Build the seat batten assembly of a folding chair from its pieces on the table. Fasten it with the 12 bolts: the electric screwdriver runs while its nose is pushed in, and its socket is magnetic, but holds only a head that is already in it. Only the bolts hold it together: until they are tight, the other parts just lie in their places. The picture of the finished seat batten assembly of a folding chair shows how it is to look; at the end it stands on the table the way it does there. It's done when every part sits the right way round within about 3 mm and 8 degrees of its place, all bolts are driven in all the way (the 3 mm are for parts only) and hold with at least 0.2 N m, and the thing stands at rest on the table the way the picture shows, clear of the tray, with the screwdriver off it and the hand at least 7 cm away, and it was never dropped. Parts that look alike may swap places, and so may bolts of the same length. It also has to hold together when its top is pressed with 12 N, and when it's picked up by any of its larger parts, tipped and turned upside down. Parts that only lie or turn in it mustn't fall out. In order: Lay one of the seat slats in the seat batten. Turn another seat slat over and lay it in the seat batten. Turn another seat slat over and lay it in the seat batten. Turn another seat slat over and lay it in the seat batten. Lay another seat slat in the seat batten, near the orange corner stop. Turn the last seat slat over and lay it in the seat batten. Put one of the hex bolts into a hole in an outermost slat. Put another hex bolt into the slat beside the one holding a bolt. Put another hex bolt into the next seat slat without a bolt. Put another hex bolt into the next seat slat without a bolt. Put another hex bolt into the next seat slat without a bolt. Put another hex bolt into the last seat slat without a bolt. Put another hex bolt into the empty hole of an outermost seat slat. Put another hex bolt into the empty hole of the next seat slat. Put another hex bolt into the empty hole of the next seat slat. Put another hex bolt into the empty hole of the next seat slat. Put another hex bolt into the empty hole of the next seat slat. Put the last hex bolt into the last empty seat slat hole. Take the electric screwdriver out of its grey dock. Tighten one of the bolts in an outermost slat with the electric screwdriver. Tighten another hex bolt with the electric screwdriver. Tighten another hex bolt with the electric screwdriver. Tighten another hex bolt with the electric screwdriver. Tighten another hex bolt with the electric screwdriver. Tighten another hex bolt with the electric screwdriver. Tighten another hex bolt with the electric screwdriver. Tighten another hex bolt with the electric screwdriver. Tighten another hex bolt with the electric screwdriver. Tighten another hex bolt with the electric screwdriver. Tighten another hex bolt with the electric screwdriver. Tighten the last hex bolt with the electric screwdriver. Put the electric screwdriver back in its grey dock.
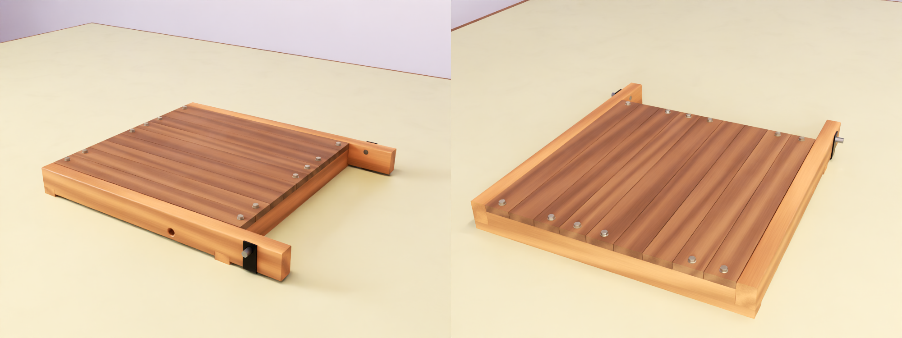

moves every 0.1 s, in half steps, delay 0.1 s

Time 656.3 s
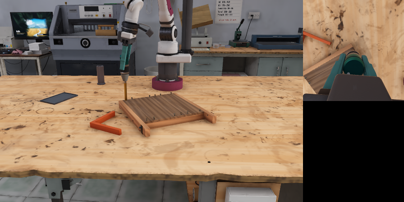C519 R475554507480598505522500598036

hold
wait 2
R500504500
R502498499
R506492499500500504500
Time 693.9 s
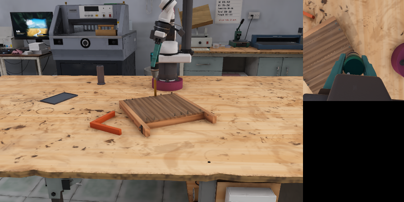C519 R506554521477597505521499598036

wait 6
R500504500
R504498500499500503500
R511494503497500507500
R519496508494500513500
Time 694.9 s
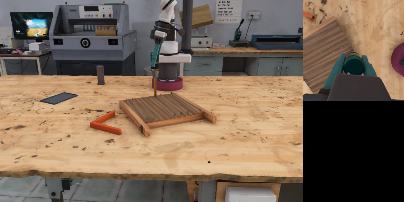C519 R507553521476597506521500598036

R528498511491500520500
R533500513490500522500
R536502513490500522500
R536504513490500522500
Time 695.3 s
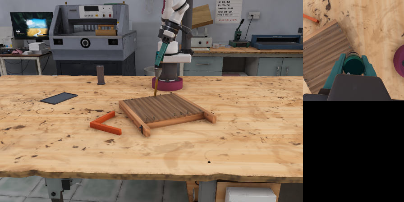C519 R512553523462592500521509597036

R534504514489500521500
R531504512491500520500
R528504511491500517500
R519496508496500512500
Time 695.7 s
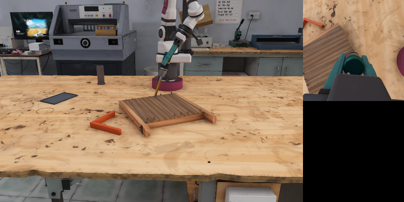C519 R519554526446584492518520596036

R509486504499500505500
R498480501502500496500
R492480498504498491500
R485480498509498483500
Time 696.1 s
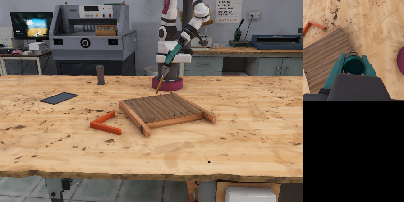C519 R521552527442581491517523596036

R481480495512498477500
R477484493511500472500
R474488492511500472500
R474494492512502474500
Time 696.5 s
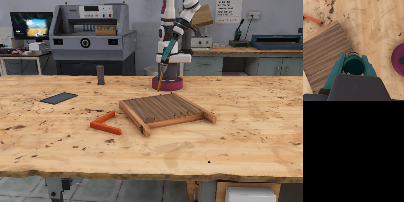C519 R517549526457590497519512597036

R476498491510502478500
R481500492506502483500
R488500496504500488500
hold
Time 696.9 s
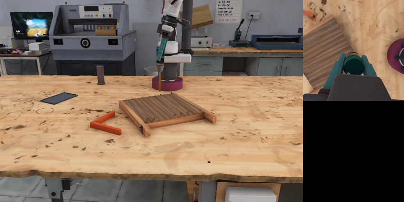C519 R512548525475597504522501598036

hold
hold
hold
hold
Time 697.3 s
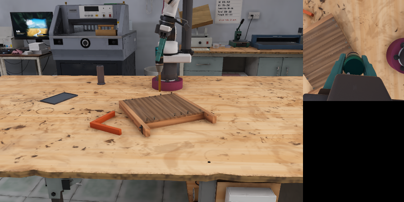C519 R512548524477597505521500598036

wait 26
R503500498
R507504496
R505506497
R502508499
R500508500
